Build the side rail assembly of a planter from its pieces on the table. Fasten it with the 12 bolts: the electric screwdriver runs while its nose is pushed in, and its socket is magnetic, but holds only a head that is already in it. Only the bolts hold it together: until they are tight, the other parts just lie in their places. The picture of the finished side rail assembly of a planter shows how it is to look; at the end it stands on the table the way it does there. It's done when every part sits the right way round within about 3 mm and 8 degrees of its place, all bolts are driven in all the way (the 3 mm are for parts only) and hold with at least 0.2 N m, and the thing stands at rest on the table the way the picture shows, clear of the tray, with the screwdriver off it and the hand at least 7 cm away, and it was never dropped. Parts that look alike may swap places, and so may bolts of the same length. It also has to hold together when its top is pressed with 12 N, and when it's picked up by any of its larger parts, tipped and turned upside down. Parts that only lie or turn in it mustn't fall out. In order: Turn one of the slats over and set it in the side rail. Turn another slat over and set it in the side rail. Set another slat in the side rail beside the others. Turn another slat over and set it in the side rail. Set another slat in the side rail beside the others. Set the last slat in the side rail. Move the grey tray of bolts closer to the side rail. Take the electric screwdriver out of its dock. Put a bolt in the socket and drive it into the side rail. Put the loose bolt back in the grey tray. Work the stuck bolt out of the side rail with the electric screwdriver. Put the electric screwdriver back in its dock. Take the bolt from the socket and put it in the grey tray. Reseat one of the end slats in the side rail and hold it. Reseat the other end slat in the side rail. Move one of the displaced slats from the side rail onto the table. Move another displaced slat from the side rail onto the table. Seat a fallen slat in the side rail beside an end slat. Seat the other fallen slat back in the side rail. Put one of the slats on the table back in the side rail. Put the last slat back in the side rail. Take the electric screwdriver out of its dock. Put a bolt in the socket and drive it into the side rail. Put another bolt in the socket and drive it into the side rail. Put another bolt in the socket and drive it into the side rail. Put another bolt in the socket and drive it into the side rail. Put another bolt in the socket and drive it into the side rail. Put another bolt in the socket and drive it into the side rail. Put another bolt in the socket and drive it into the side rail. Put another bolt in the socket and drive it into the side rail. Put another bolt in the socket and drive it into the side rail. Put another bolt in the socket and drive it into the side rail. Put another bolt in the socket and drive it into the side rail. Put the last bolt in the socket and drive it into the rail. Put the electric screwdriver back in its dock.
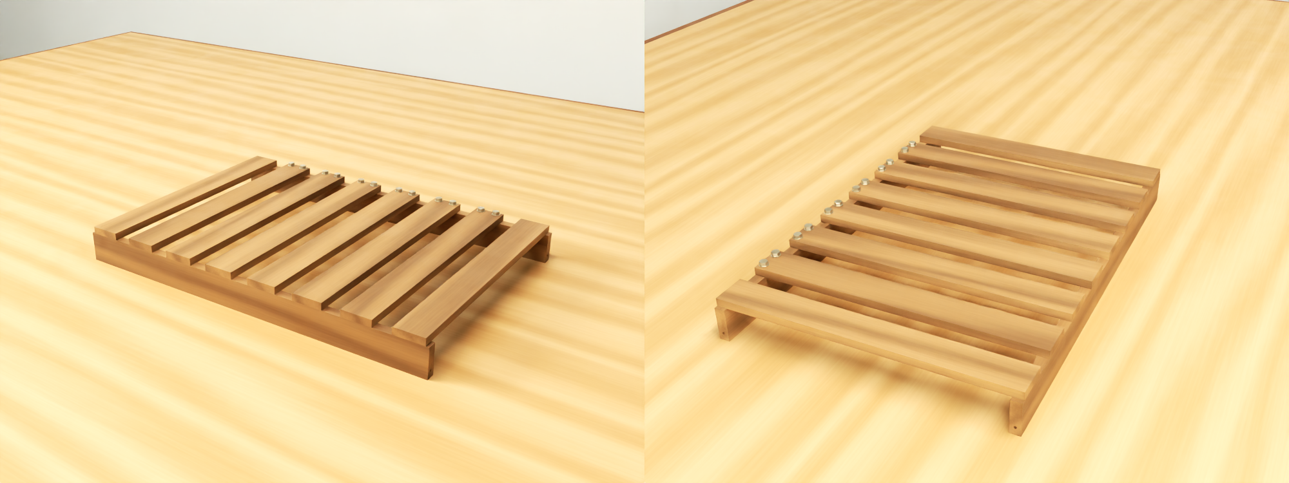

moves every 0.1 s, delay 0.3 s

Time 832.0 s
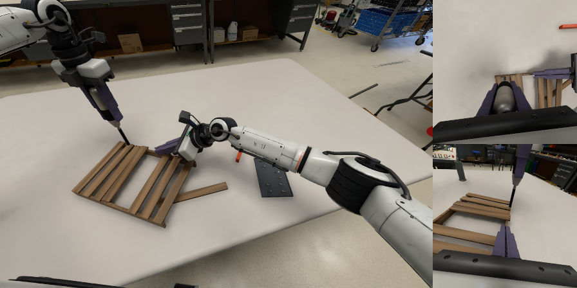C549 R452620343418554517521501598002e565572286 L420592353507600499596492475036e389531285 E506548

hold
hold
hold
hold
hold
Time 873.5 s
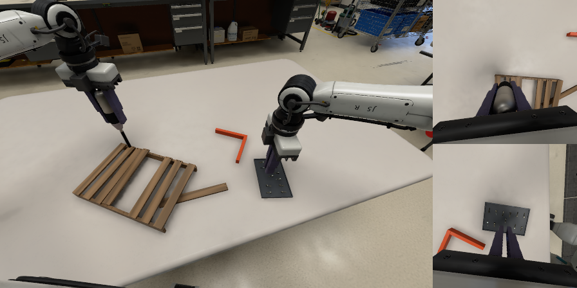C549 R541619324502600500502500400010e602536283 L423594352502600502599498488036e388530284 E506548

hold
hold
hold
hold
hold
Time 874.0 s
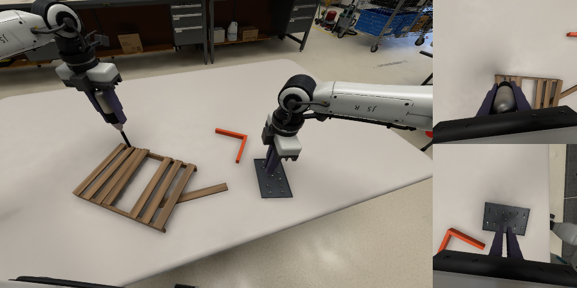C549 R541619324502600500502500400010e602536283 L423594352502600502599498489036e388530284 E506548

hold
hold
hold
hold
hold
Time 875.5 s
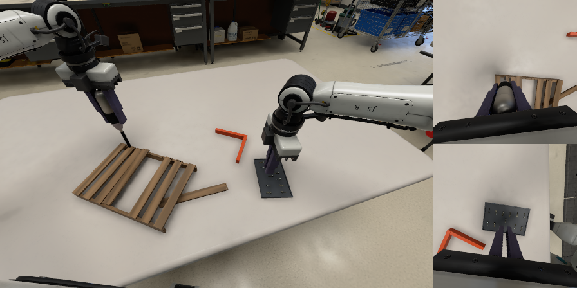C549 R541619324502600500502500400010e602536283 L423594352502600502599498488036e388530284 E506548

hold
hold
hold
hold
hold
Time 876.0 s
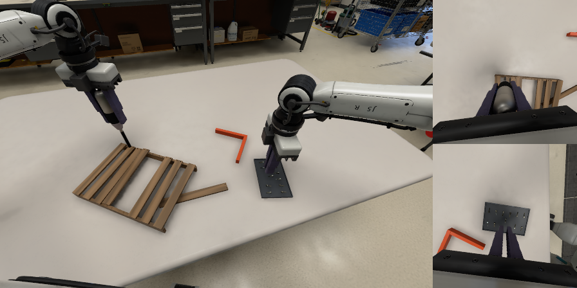C549 R541619324502600500502500400010e602536283 L423594352502600502599498488036e388530284 E506548

hold
hold
hold
hold
hold
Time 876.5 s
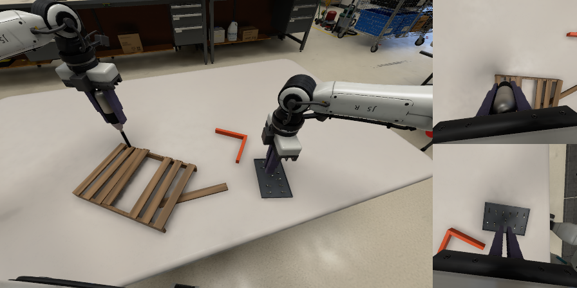C549 R541619324502600500502500400010e602536283 L423594352502600502599498489036e388530284 E506548

hold
hold
hold
hold
hold
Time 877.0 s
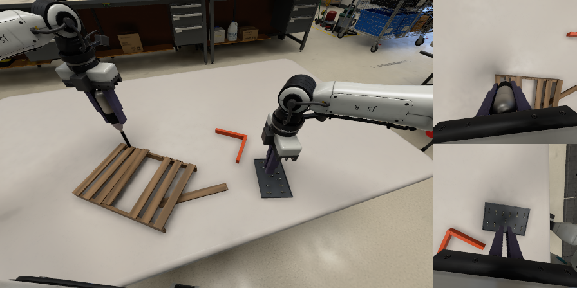C549 R541619324502600500502500400010e602536283 L423594352502600502599498488036e388530284 E506548

hold
hold
hold
hold
hold
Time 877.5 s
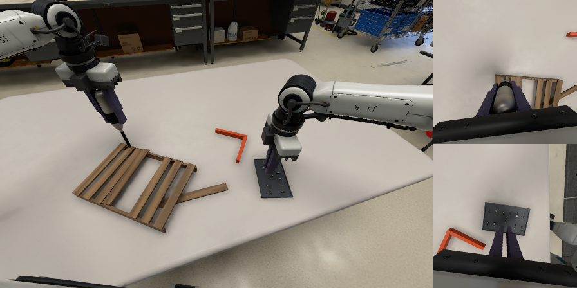C549 R541619324502600500502500400010e602536283 L423594352502600502599498488036e388530284 E506548

hold
hold
hold
hold
hold
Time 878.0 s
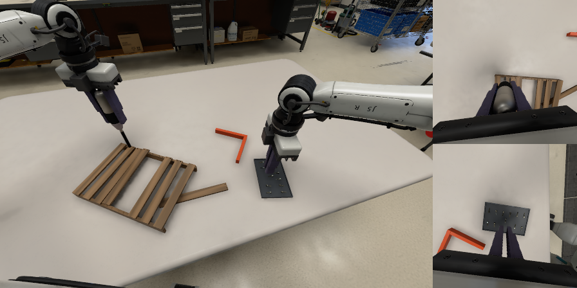C549 R541619324502600500502500400010e602536283 L423594352502600502599498489036e388530284 E506548

hold
hold
hold
hold
hold
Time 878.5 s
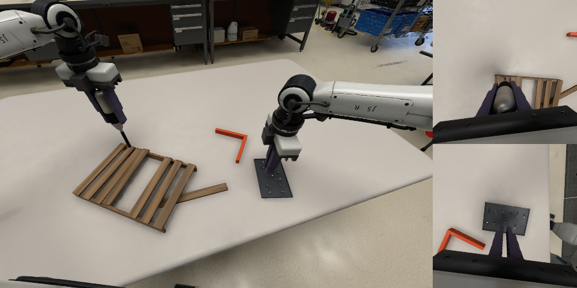C549 R541619324502600500502500400010e602536283 L423594352502600501599498488036e388530284 E506548

hold
hold
hold
hold
hold
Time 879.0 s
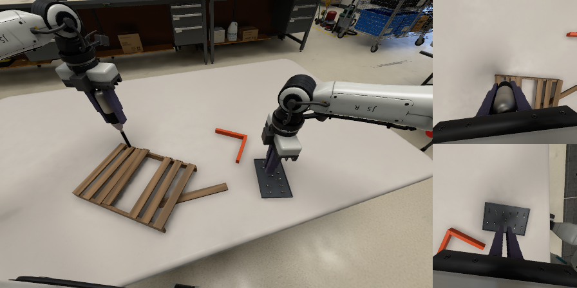C549 R541619324502600500502500400010e602536283 L423594352502600501599498489036e388530284 E506548

hold
hold
hold
hold
hold
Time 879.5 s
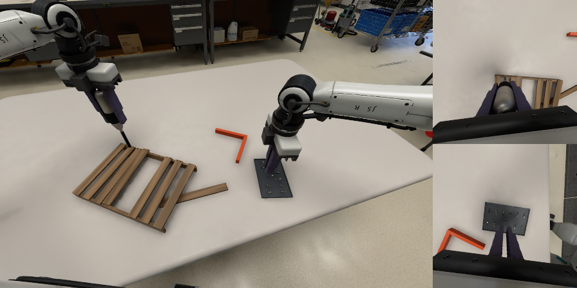C549 R541619324502600500502500400010e602536283 L423594352502600502599498488036e388530284 E506548

hold
hold
hold
hold
R500500500500500500525
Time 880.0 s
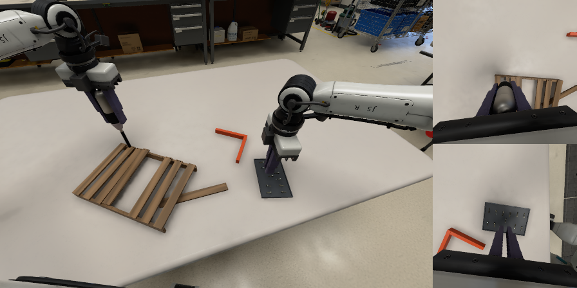C549 R541619324502600500502500400010e602536283 L423594352502600501599498488036e388530284 E506548

R500496500e501494499
R499491501500499501500
R497486502501496502500
R494484503502491503500
R489487504503484505500
